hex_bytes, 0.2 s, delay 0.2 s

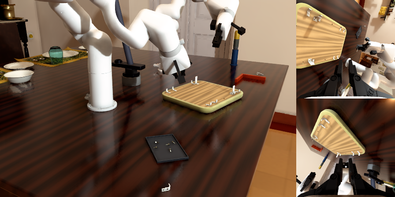R 122 296 1053, 30 76 58, -93 36 1, 14. L 317 208 1292, -38 62 -69, -22 -79 -58, 14. Camera 454, 0 35 93, 100 0 0

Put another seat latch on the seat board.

6B768A95484073D9CEFFF80F8148847DE810830D74
